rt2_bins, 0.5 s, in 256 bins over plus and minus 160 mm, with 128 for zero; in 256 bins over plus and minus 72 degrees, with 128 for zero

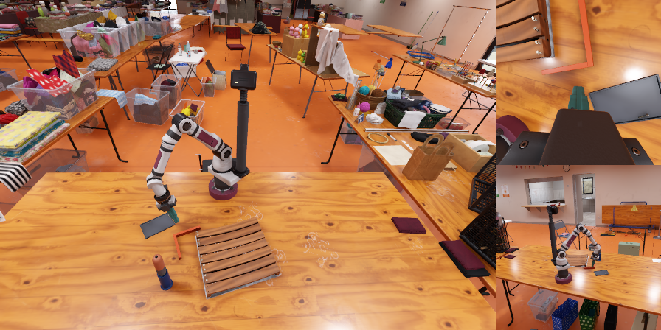R 341 31 59, -11 26 -96, 76 -60 -26, 0. Camera 667 728 979, -61 -50 -62, -66 75 5

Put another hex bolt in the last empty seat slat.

0 113 72 123 110 117 186 255
